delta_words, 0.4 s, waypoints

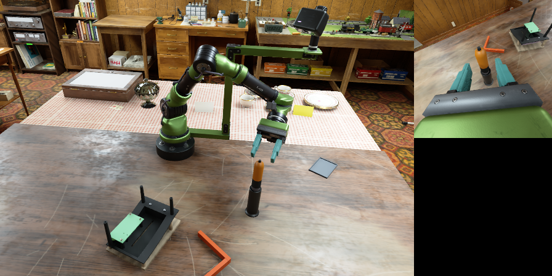R 191 545 741, -40 45 -80, -90 0 45, 54. Camera 1515, 1 55 84, 100 -2 0

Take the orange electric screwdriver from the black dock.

R left 6 down 49 near 12 tipaway 0
